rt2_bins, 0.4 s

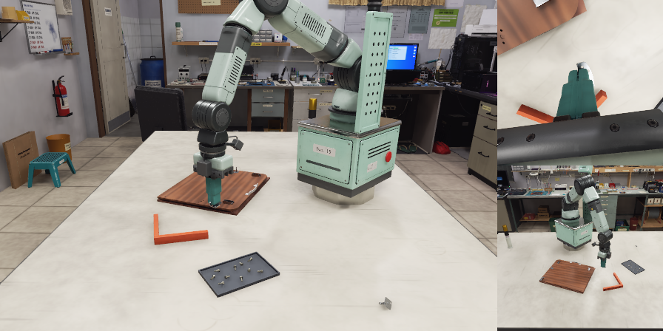R 122 434 74, 0 0 -100, -98 -21 0, 0. Camera -596 1012 487, 67 -66 -33, -70 -72 1

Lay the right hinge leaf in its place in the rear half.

0 167 129 126 129 127 70 254
